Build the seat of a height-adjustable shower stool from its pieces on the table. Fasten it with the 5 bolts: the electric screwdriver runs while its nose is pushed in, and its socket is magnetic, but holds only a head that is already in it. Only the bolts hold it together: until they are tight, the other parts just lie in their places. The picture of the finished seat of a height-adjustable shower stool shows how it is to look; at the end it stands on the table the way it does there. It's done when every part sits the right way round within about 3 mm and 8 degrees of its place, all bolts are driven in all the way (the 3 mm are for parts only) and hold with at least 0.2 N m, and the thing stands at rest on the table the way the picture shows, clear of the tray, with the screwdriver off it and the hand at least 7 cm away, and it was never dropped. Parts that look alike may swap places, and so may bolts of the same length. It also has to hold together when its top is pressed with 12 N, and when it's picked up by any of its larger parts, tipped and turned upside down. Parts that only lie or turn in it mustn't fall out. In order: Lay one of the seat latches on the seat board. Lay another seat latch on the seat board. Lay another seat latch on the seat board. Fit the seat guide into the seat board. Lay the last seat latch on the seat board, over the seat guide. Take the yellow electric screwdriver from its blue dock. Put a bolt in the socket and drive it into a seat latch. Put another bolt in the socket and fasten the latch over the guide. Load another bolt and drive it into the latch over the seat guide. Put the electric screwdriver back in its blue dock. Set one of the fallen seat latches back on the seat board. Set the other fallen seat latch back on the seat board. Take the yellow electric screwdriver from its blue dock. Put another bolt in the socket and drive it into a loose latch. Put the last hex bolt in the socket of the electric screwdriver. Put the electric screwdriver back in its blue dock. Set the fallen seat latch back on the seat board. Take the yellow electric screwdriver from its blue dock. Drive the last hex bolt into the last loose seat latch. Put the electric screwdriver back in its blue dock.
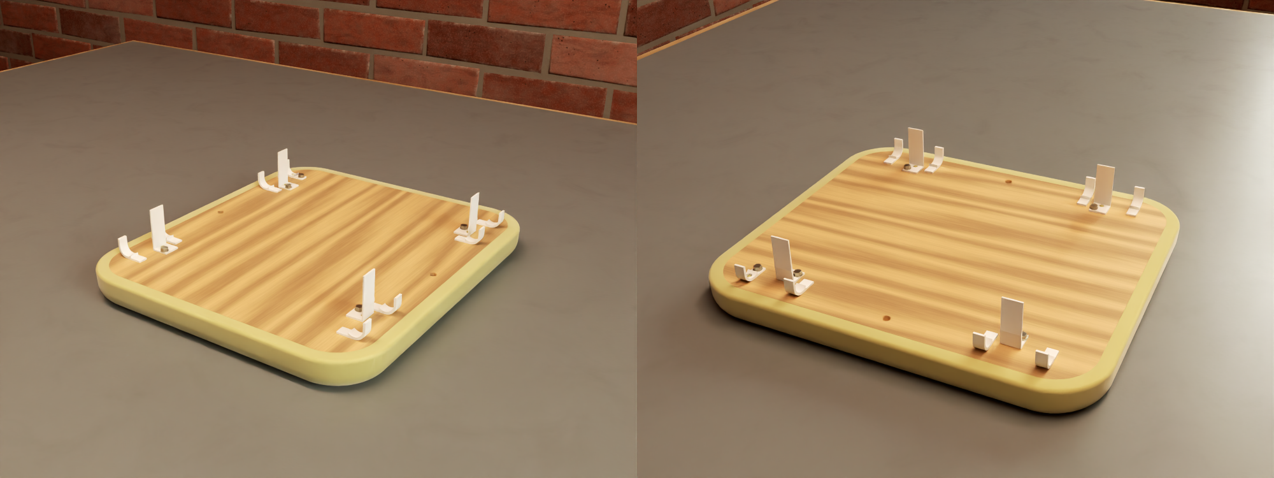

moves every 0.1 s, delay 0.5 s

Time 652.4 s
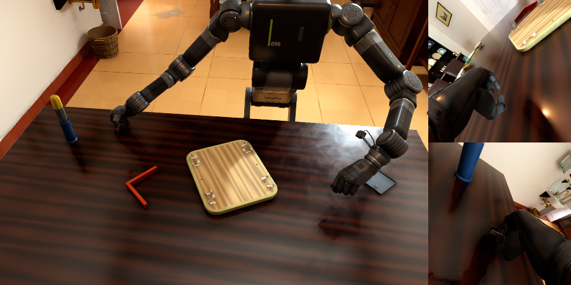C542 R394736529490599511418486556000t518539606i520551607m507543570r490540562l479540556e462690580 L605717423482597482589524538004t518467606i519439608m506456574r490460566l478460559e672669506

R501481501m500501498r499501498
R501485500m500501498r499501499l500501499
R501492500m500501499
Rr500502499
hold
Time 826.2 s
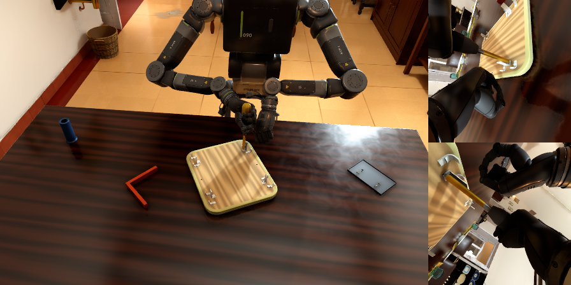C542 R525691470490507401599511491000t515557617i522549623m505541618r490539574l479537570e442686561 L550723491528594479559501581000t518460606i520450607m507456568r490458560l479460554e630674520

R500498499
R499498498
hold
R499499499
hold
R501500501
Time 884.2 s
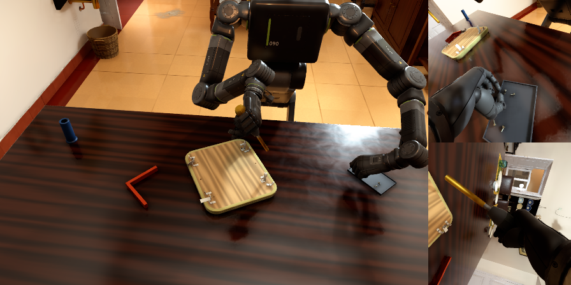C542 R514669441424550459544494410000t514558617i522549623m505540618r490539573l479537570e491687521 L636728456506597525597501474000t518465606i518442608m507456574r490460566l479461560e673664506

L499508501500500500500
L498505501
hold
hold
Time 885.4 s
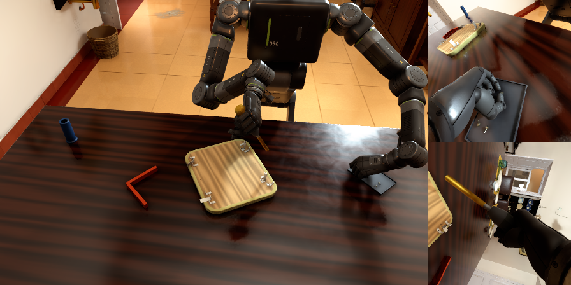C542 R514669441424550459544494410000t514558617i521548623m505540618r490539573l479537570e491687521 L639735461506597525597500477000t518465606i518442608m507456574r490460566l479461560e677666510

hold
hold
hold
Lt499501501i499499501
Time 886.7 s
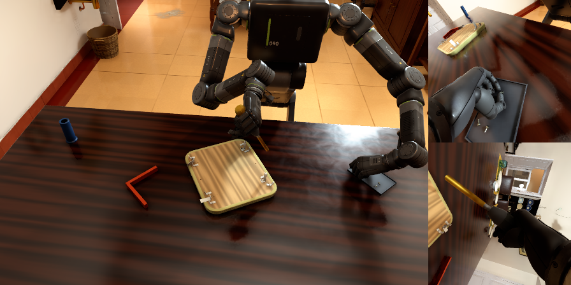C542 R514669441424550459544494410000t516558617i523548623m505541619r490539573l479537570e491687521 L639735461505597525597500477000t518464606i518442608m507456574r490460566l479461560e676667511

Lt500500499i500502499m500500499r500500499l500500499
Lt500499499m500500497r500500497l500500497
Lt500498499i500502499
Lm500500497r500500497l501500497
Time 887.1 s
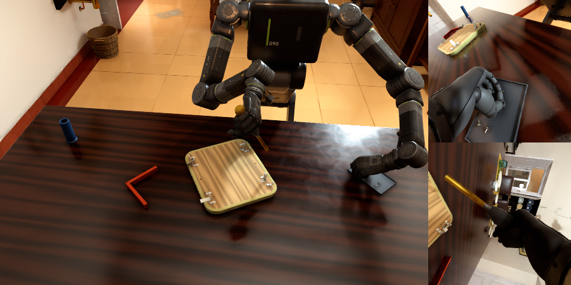C542 R513669441424550459544494410000t516558617i523548623m505541619r490539573l479537570e491687521 L639735461505597525597500477000t518460606i519447608m507456574r490460566l479461560e675668511

L501500501m500500497r500500497
L501496502t500497499i500503499m500500497l500499498
L500492502m500500497r500499497l500500498
L499490502m500500497l500499498
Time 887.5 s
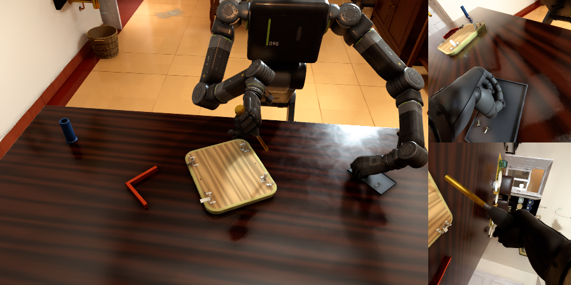C542 R514669441424550459544494410000t516558617i523548623m505541619r490539573l479537570e491687521 L639735461505597525597500477000t518461605i519448607m507456572r490460564l479461558e675668511

L499491501i501503498m500500497l500499498
L499494501r500499498
Lm500499498
hold
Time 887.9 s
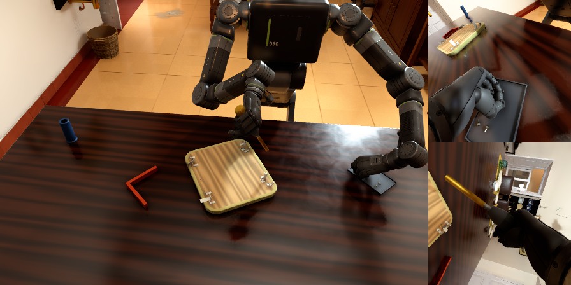C542 R514669441424550459544494410000t516558617i523548623m505541619r490539573l479537570e491687521 L640734461506597525597500477000t518461606i519448607m507456569r490460561l479460555e676668511

hold
hold
hold
hold
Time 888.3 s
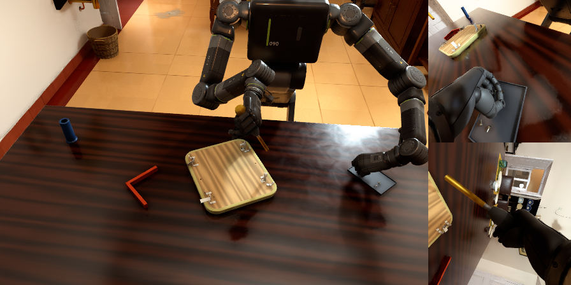C542 R514669442424550459544494410000t516558617i523548623m505541619r490539573l479537570e491687521 L640732461506597525597500477000t518461606i520448607m507456565r490458558l479459553e677667512

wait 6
Ri497491496
hold
hold
hold
R505500500 L496497500500497500500
R517505498 L488494498502492500500
R528511496 L480492497503488499500
R532515496 L474491495504484499500
R528516498 L471490495505482499500
R518515501 L471490495505481500500t501496499
R509512502 L470490495505481501500
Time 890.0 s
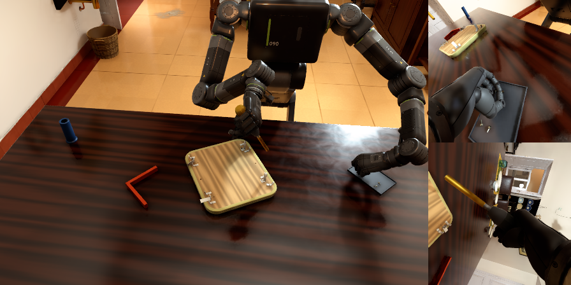C542 R514669441424550459544494410000t515558617i523548623m505541619r490539573l479537570e492687521 L639731461505597525598500479000t518461606i520448607m507455564r490458557l479459552e677667512

R503506502 L470490495505481502500e499501500
L471490495506482503500
L473490494507483503500i500504498
L473491494507482504500
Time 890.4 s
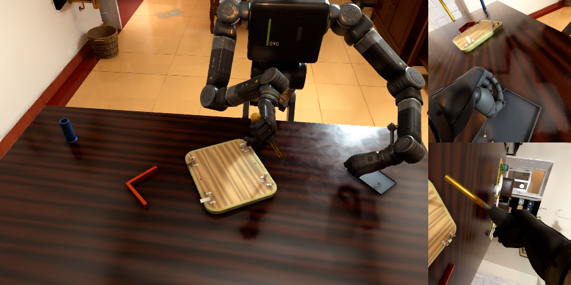C542 R527675439424550460543494410000t516558617i523548623m505541619r490539573l479537570e500689520 L629728459500595532600500500000t518461606i520448607m507455564r490458557l479459552e676668512

L473491495507482504500
L474492496507483505500
L474491496508483506500
L475491496508484506500
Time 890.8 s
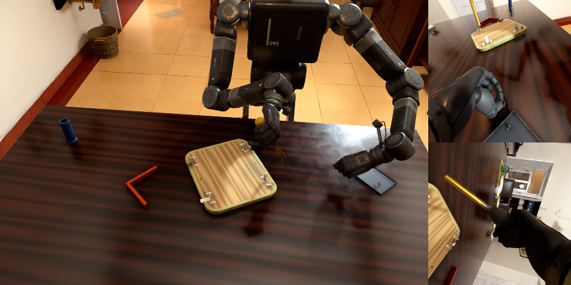C542 R529679439424550459544494410000t516558617i523548623m505541619r490539573l479537570e502690521 L617724457489592538596500527000t518460606i520447608m507455564r490458557l479459552e675669512

L475491496509484506500
L475492497509484507500
L475492498509485507500
L475492498509485508500e498505502
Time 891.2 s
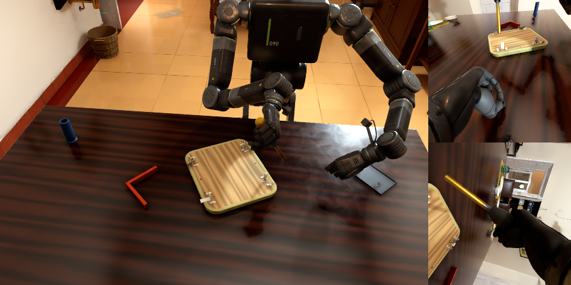C542 R529679439424550459544494410000t516558617i523548623m505541619r490539573l479537570e502690521 L605721455473586543586502551000t518460606i519448608m507455564r490458557l479459552e674671512

L476493497509485509500
L478494496510486509500
L477493497510486509500
L477493498510486509500
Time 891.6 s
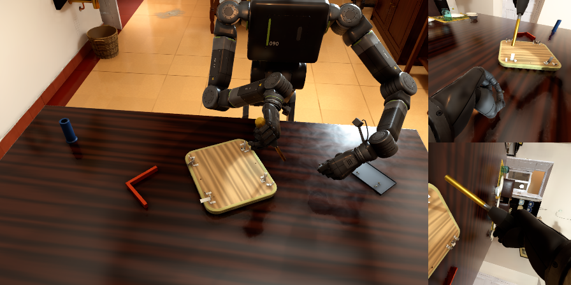C542 R529679439424550459544494410000t516558617i523548623m505541619r490539573l479537570e502690521 L594718453455577545572501570000t518460606i519448608m507455564r490458557l479459552e672674513

L477494498510487509500
L477493498510488510500t500497498
L477494498510488511500
L477495498511488511500
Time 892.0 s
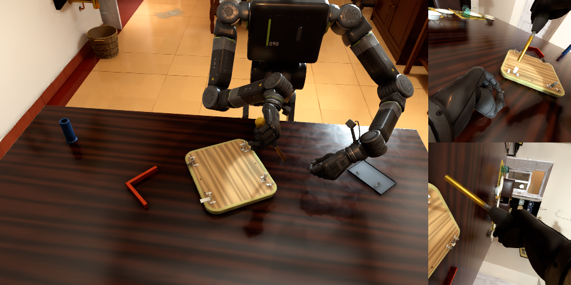C542 R529679439424550459544494410000t516558617i523548623m505541619r490539573l479537570e502690521 L584715451437564544555498583000t518460606i519448608m507455564r490458557l479459552e670677514

L478495498510489510500
L480495499509490509500
L485496499507492507500
L490497500504495505500
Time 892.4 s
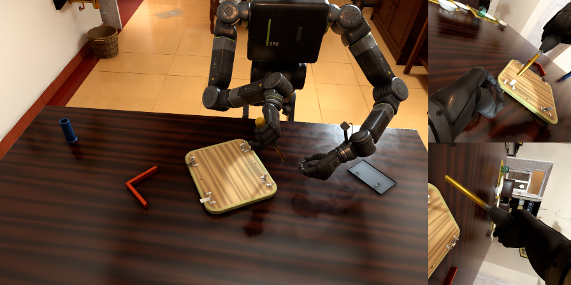C542 R529679439424550459544494410000t516558617i523548623m505541619r490539573l479537570e502690521 L574712450421547539539491591000t518460606i519448608m507455564r490458557l479459552e667681515

hold
L499498501
L500498501500500500500
hold
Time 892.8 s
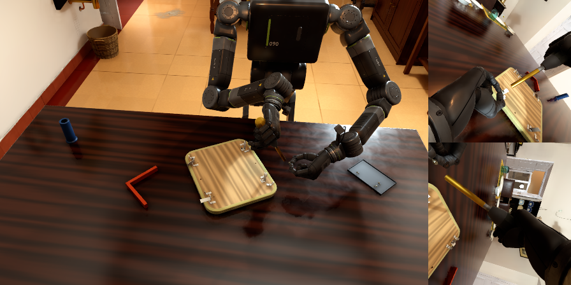C542 R529679439424550459544494410000t516558617i523548623m505541619r490539573l479537570e502690521 L564710448410530531526482595000t518460606i519448608m507455564r490458557l479459552e663685516

hold
hold
hold
hold
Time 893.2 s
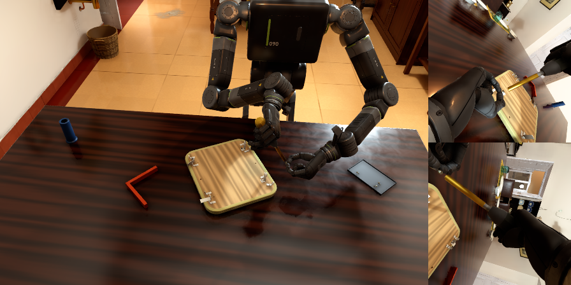C542 R529679439424550459544494410000t516558617i523548623m505541619r490539573l479537570e502690521 L562709448407524528523479595000t518460606i519448608m507455564r490458557l479459552e662686517

hold
hold
hold
hold
hold
hold
hold
hold
hold
hold
hold
hold
hold
hold
hold
hold
hold
hold
hold
hold
hold
hold
hold
hold
hold
hold
hold
hold
hold
hold
hold
hold
hold
hold
hold
hold
Rt506506497
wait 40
Lt499497498
hold
hold
hold
hold
hold
hold
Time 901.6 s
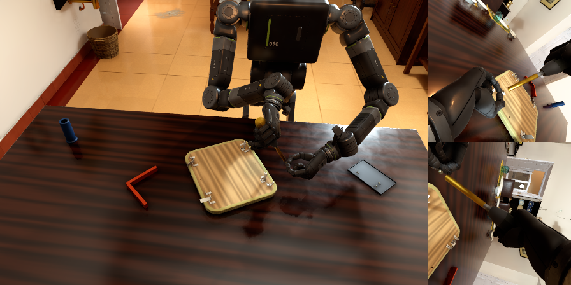C542 R529679439424550459544494410000t516559617i523548623m505541619r490539573l479537570e502690521 L562709448407524528523479595000t517460606i519448608m507455564r490458557l479459552e662686517

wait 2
L499498501
Rt507506497 L497495501
L496493501
L497494501t501497498
hold
Ri497490495
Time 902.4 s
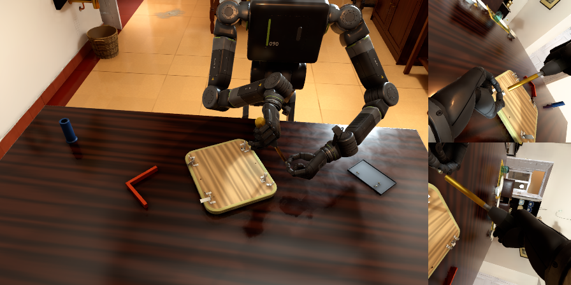C542 R529679439424550459544494410000t516559617i523548623m505541619r490539573l479537570e502690521 L562709448407524528523479595000t517460606i519448608m507455564r490458557l479459552e662686517

hold
Rt506506497
hold
L499498501
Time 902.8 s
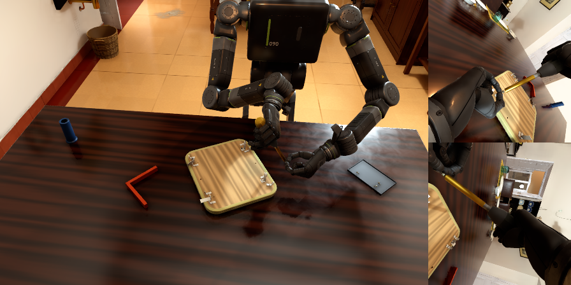C542 R529679439424550459544494410000t516559617i523548623m505541619r490539573l479537570e502690521 L561707448407524528523479595000t517461606i519448608m507455564r490458557l479459552e662685516

L498496501
L498495501
L499496501
L499496501
Le502496497
hold
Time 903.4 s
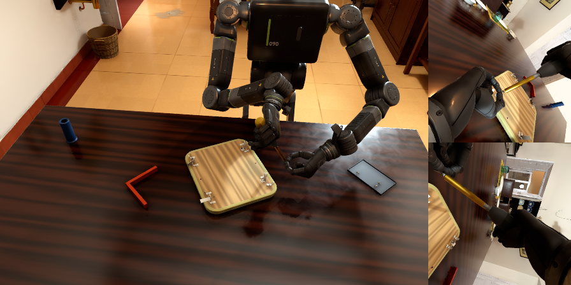C542 R529679439424550459544494410000t517558617i525547622m505542619r490539573l479537570e502690521 L561707448407524528523479595000t517461606i519448608m507455564r490458557l479459552e662685516

hold
L499498501
hold
hold
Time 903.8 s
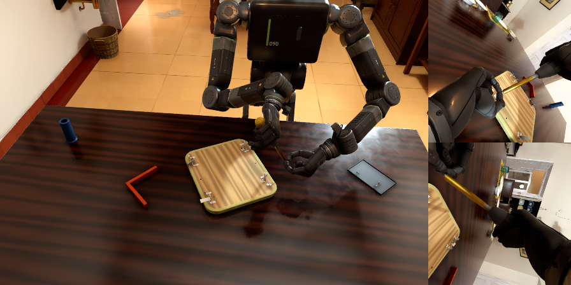C542 R529679439424551459544493410000t517558617i525547622m505542619r490539573l479537570e502690521 L560706448407524528523479595000t517461606i519448608m507455564r490458557l479459552e662684515

hold
L499497501t501492496i501507496m500500501r499500501
L498496501t502485491i503513491l500500501
L498494501t504478484i505520484r500499500
L497494501m500500499r500499499l500500499
L496493501t504478483i505521483r500499498
L496493501m500500498l500499498
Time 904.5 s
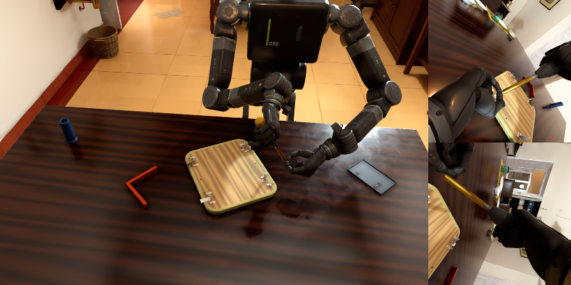C542 R529679439424551459544493410000t517558617i525547622m505542619r490539573l479537570e502690521 L560706448407524528523479595000t517461606i519448608m507455564r490458557l479459552e663684515

L497493501
L497493501
L497494500t504478484
L498495499
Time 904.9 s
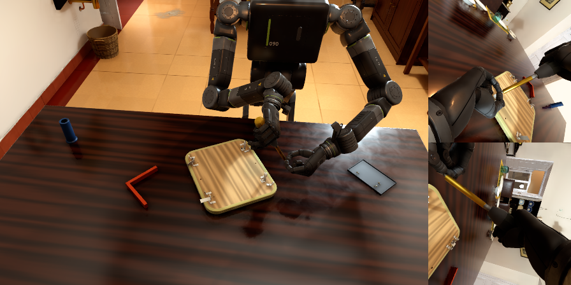C542 R529678439424551459544493410000t517558617i525547622m505542619r490539573l479537570e502690521 L560705448407524528523479595000t517460606i519448608m507455565r490458558l478459553e663683514

Lt504478483
L498496499
hold
Rt506507496
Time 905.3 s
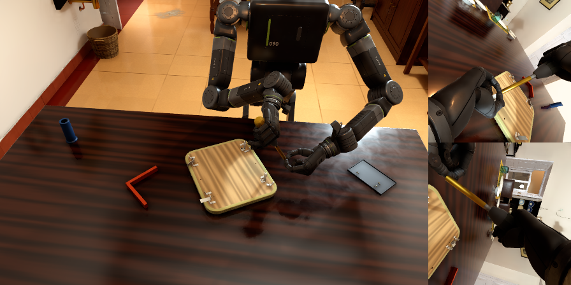C542 R529678439425552459544493410000t517558617i525547622m505542619r490539573l479537570e502690521 L560704448407524528523479595000t517460606i519448608m507455563r490457556l478458551e663683514

hold
hold
hold
hold
